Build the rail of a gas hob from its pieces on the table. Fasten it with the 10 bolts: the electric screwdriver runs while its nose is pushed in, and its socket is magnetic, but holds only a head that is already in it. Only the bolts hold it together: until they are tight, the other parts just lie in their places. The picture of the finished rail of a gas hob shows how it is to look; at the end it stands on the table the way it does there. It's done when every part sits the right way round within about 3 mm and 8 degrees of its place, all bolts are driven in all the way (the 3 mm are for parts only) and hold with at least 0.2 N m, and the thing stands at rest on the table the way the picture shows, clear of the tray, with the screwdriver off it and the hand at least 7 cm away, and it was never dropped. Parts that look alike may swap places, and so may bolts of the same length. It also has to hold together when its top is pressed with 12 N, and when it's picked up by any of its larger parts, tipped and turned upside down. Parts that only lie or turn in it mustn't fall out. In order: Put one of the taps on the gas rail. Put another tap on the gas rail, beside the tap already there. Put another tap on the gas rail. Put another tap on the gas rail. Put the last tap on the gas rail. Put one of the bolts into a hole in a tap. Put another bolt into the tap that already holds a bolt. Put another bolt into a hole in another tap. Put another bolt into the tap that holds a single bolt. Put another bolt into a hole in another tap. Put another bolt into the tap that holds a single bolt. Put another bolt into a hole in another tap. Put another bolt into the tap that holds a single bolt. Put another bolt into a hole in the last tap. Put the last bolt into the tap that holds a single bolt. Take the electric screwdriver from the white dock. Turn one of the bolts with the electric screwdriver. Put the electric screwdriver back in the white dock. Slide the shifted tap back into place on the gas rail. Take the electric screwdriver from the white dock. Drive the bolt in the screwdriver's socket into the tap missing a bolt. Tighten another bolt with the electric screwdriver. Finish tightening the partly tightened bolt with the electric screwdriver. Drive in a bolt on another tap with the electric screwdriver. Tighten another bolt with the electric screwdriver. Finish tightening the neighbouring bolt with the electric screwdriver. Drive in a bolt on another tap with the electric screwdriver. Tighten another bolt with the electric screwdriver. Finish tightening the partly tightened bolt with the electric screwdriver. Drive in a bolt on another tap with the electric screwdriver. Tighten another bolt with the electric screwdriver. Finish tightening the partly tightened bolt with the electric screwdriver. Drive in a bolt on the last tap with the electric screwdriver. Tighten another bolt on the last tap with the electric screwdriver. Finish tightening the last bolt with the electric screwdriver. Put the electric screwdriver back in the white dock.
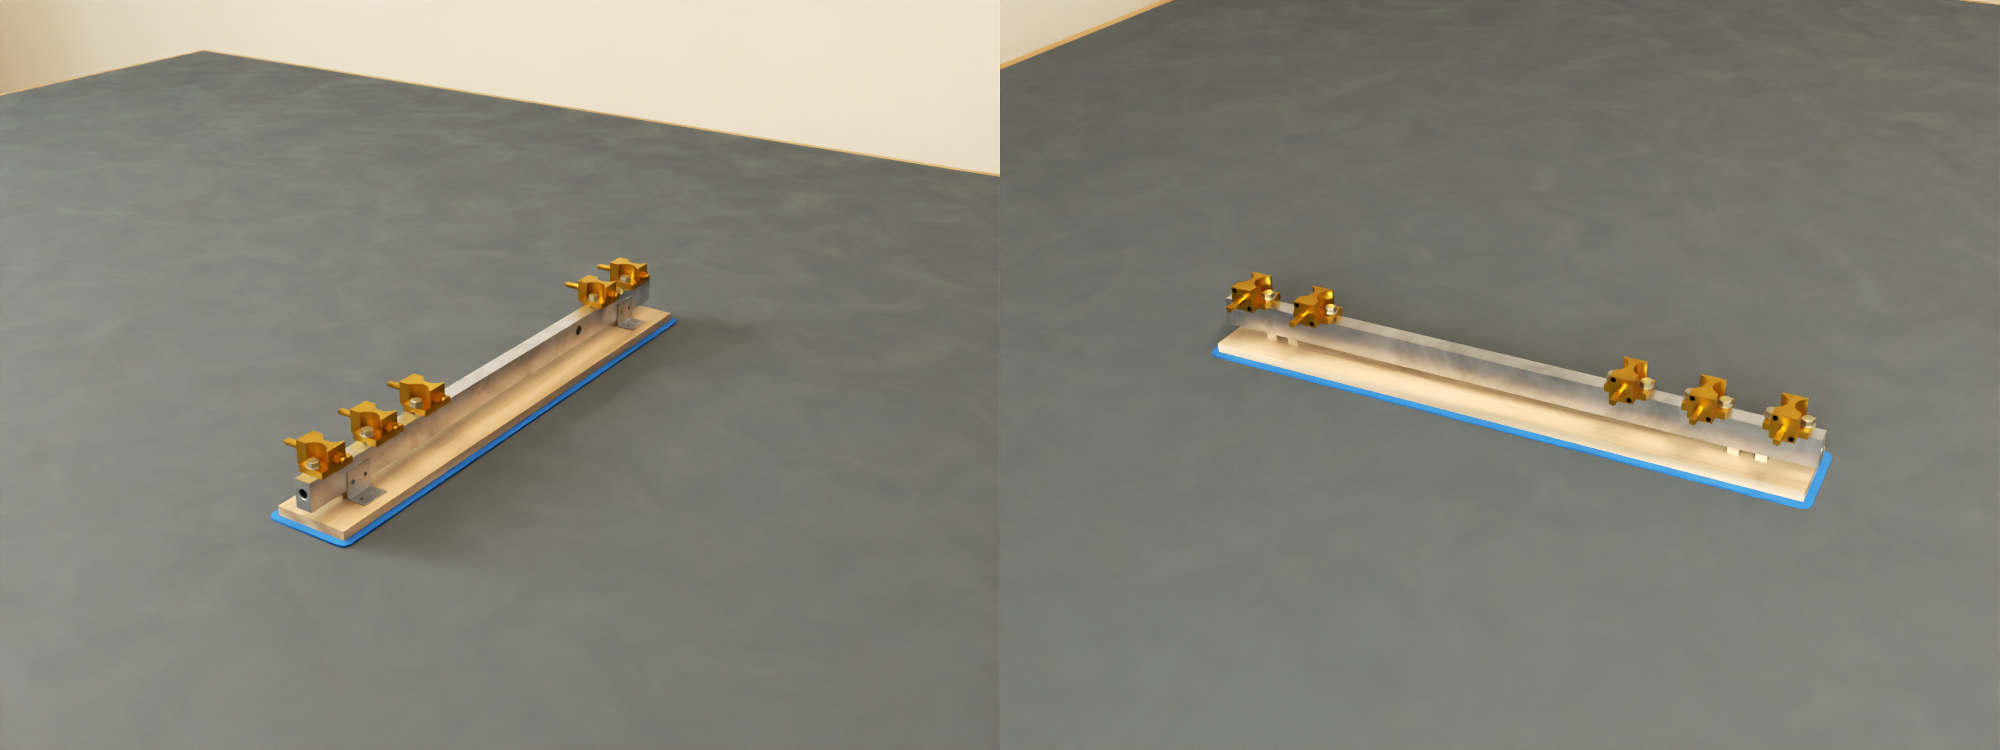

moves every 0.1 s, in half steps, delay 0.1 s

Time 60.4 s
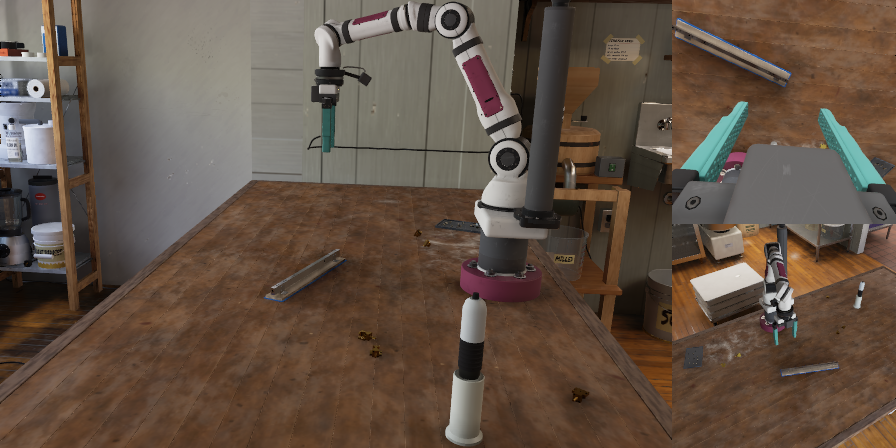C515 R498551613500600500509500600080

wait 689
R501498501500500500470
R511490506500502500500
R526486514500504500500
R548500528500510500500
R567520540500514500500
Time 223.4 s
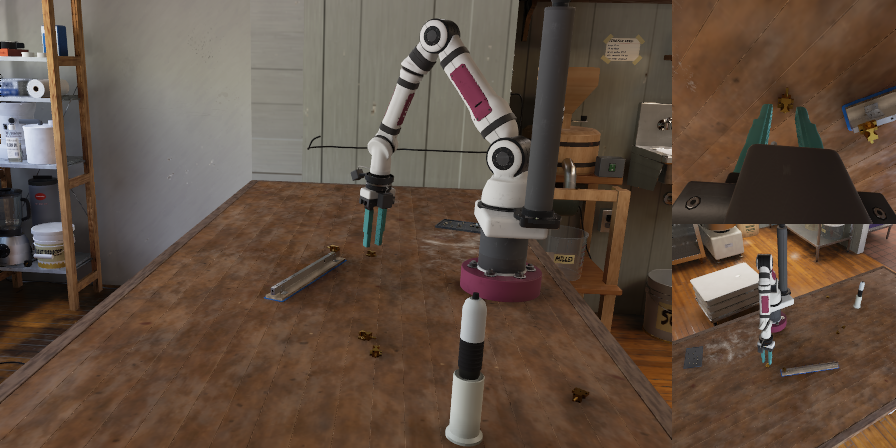C515 R527612623494600508418499443026

R499520501
R497522500
R497518500
R497512500
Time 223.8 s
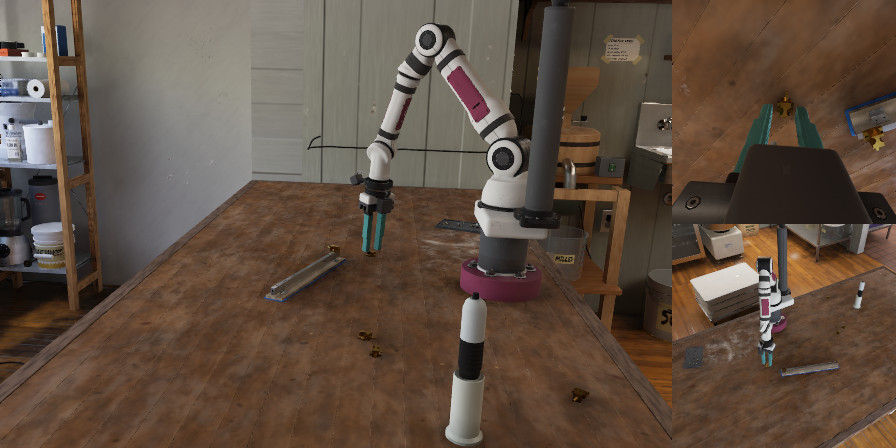C515 R527616623494600507418500443026

R500508500
hold
hold
hold
hold
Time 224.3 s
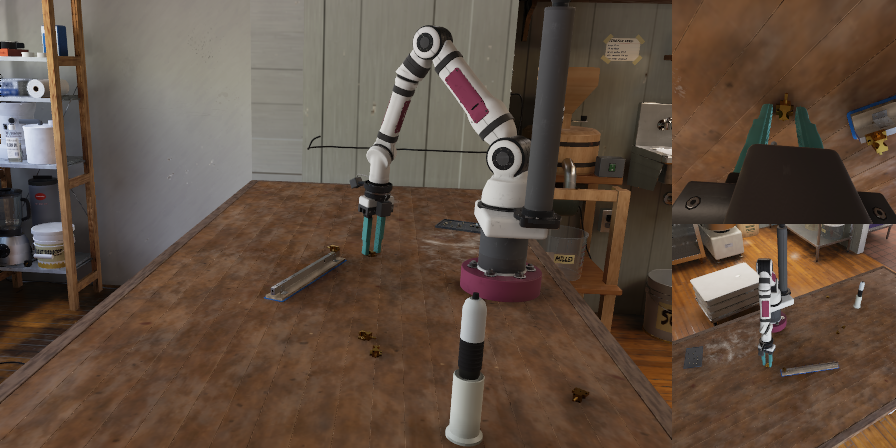C515 R527617623494600508418499443026

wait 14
R500500500500500500474
hold
hold
hold
hold
hold
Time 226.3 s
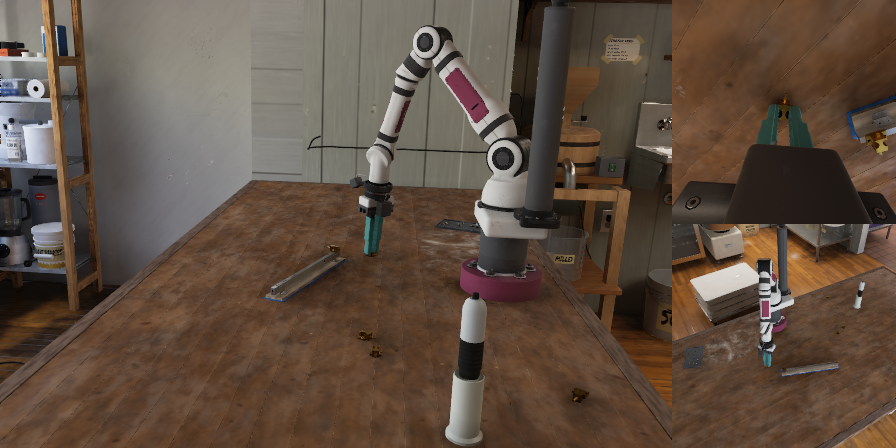C515 R527617623494600508418499443011

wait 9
R499488499500502500500
R494470497500506500500
R489458492500524500500
R480456486500548500500
R476462482499566499500
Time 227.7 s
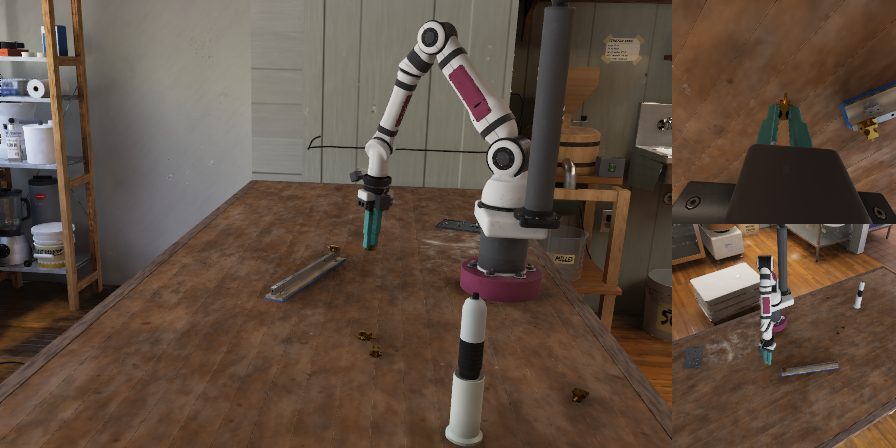C515 R525612622494599508414499449011

R476472482499570499500
R477480483500570500500
R480484483500570500500
R479486482500570500500
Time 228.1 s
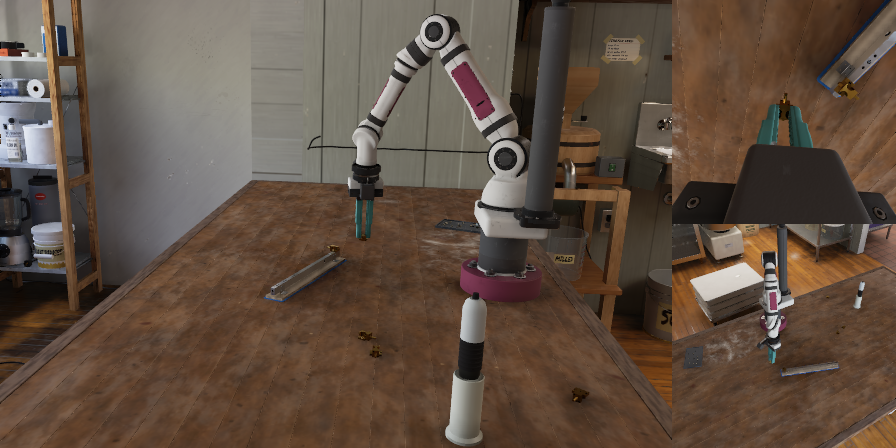C515 R520605619500599510400500496011

R477488483500570500500
R477490483500570500500
R480492483499570501500
R480492483499570501500
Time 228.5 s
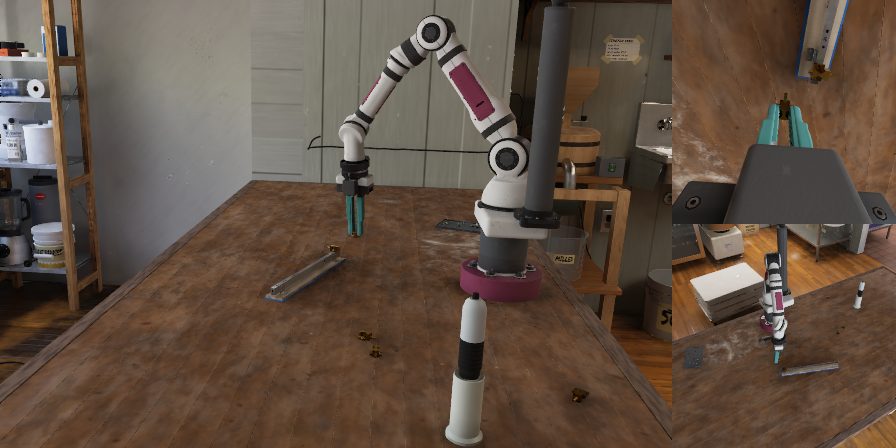C515 R515602615505599510411500545011

R479494482500572500500
R476496482500570500500
R476496482499570501500
R477498480499570501500
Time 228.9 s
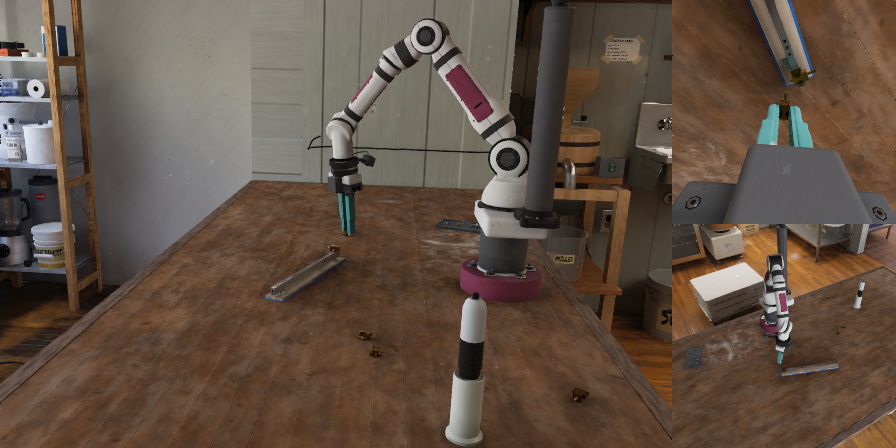C515 R510601612509599506445500584011

R477498480500570500500
R474500480500570500500
R474504480500570500500
R474508478499570501500
